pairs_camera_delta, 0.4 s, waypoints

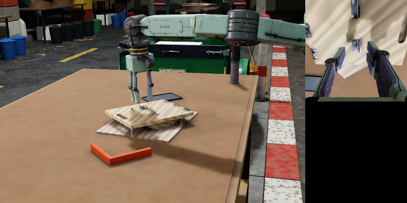R -35 -21 1480, 7 95 30, -87 20 -45, 45. Base. Camera 483, -2 -96 -28

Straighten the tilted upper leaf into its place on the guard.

position x=-5 y=+3 z=-2 rotation rx=-0.1 ry=-0.5 rz=+0.1 | base forward=+0 left=+0 turn_left=+0.0
